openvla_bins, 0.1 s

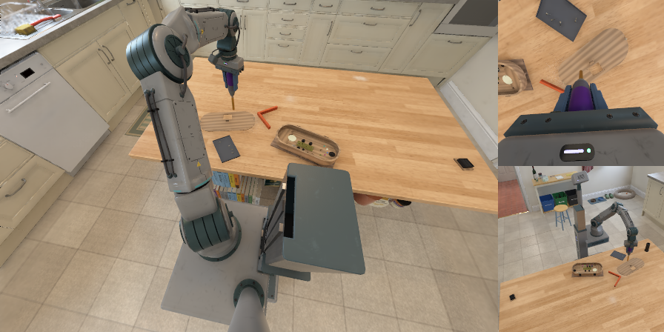R -79 -358 744, 0 53 85, -88 -40 25, 34. Base. Head -80 58. Camera 667, 0 -53 -85

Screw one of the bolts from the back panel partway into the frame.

147 126 133 128 128 128 56 128 128 128 128 128
